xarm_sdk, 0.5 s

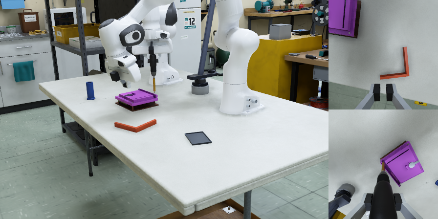R 329 58 236, -1 -1 -100, 85 -53 0, 34. L 555 221 179, -27 -7 -96, -22 97 -1, 10. Camera 1185 1633 555, -48 -82 -31, -86 51 -4
right.set_servo_cartesian([329.2, 58.3, 236.4, -179.9, 0.9, 57.9])
right.set_gripper_position(361)
left.set_servo_cartesian([554.7, 220.7, 178.9, -179.2, -16.2, -167.4])
left.set_gripper_position(106)

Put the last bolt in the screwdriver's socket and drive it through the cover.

right.set_servo_cartesian([330.5, 57.9, 229.4, -179.8, 0.7, 57.5])
right.set_gripper_position(256)
left.set_servo_cartesian([577.2, 321.1, 190.0, -179.7, -0.4, -179.2])
